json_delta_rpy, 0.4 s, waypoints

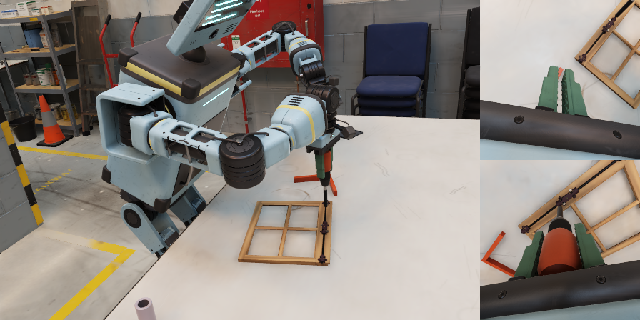R 491 -36 196, 0 1 -100, -21 -98 0, 38. L 453 215 217, 40 -47 -79, -76 -65 0, 7. Base. Camera 775 -1096 755, -41 81 -42, 91 41 -11

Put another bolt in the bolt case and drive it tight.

{"right": {"position": {"x": -0.5, "y": -0.1, "z": -0.5}, "rotation": {"roll": -0.1, "pitch": 0.1, "yaw": 0.0}, "grip": 0.00}, "left": {"position": {"x": -3.4, "y": 90.5, "z": 0.2}, "rotation": {"roll": 6.1, "pitch": 5.0, "yaw": 29.7}, "grip": 0.08}, "base": {"forward": -0.2, "left": 0.0, "turn_left": 0.0}}
